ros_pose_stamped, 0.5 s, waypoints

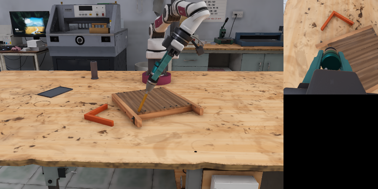R 548 -17 181, -3 -55 -84, -100 1 3, 35. Camera 1349 -32 384, -94 -4 -33, -4 100 -1
pose: {position: {x: 0.5480, y: -0.0173, z: 0.1806}, orientation: {x: 0.677, y: -0.679, z: 0.189, w: 0.214}}
gripper: {position: 0.0352}

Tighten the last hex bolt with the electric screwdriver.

pose: {position: {x: 0.5120, y: -0.0730, z: 0.2091}, orientation: {x: 0.687, y: -0.688, z: 0.155, w: 0.174}}
gripper: {position: 0.0254}
